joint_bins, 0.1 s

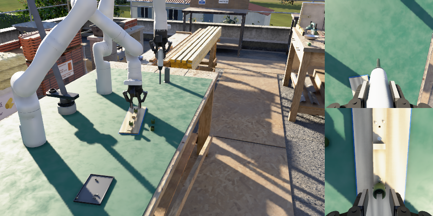R joints 53 44 2 89 -2 47 -126, 386 79 65, 0 0 -100, -97 -24 0, 33. L joints 26 13 29 97 -6 72 -91, 449 311 291, 0 1 -100, 100 9 0, 32. Camera 958 -1223 702, -28 86 -42, 95 31 1

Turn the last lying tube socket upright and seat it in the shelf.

125 125 128 125 129 133 132 112 128 128 128 128 128 128 128 0
